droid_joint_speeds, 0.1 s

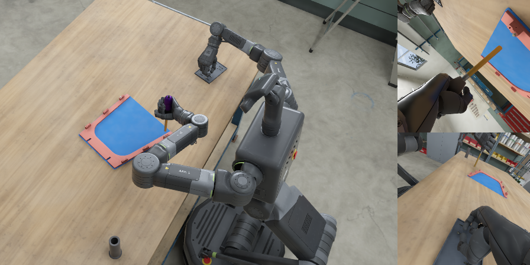R joints 62 62 -47 57 111 -101 -82, 451 -464 15, -23 9 -97, 18 98 4, 0, tips 17 36 106, 19 58 108, 6 44 75, -10 40 66, -21 39 60. L joints 98 20 -98 126 6 -92 1, 519 8 199, 91 40 -10, -38 90 20, 0, tips 35 -62 103, 20 -35 71, 5 -34 71, -9 -29 68, -21 -28 66. Torso joints 186. Base. Camera -3 1028 1631, 17 -57 -80, -89 -44 12

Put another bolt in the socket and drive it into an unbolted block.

[-0.05, 0.03, 0.01, 0.04, 0.02, 0.05, 0.02, 1.00, 0.000, 0.000, 0.000, 0.000, 0.000, 0.000, 0.000, 0.000, 0.000, 0.000, 0.000, 0.000, 0.000, 0.000, 0.000, 0.00, 0.00, 0.00, 0.00, 0.00, 0.00, 0.00, 1.00, 0.000, 0.000, 0.000, 0.000, 0.000, 0.000, 0.000, 0.000, 0.000, 0.000, 0.000, 0.000, 0.000, 0.000, 0.000, 0.000, 0.000, 0.000, 0.00]
